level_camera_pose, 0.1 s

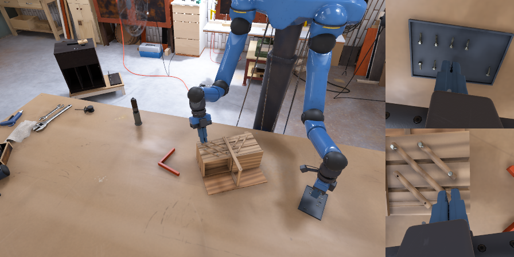R 44 788 801, 16 90 -40, -93 0 -37, 6. L 532 904 571, 0 100 0, -61 0 -79, 2. Base. Camera 948, -1 67 75, 100 1 0
R511697450516590460407500463006 L633726393500600500439500421002 B500500500

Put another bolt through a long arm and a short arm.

R511697450517589458407500463000 L633726393500600500439500421000
